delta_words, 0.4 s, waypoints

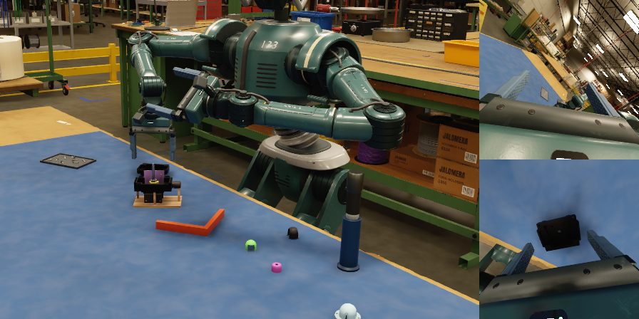R -247 554 1811, 1 100 0, -100 1 10, 105. L -166 285 1455, -86 -10 49, 45 -59 67, 110. Base. Camera 1377, 1 30 96, 100 -2 0

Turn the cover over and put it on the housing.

R right 0 L right 19 down 42 away 46 tipnear 37 cw 13 tipleft 15 B500500500
